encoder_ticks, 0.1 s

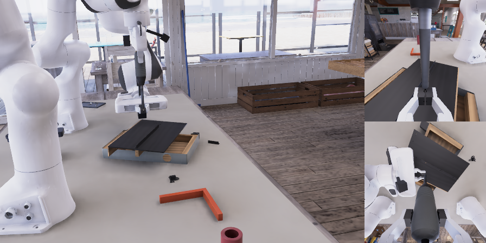R joints 24 -14 25 132 7 61 45, 363 7 338, 0 0 -100, 1 -100 0, 38. L joints 59 19 -31 154 119 87 13, 362 19 144, 0 -99 -11, -100 0 0, 2. Camera 260 -1189 486, 19 93 -31, 98 -21 -4
2320,1891,2334,3546,2128,2743,2557,38,2720,2261,1698,3797,3405,3037,2201,2

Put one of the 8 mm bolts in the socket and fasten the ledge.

2323,1890,2333,3548,2127,2741,2536,0,2720,2258,1697,3798,3406,3037,2201,4
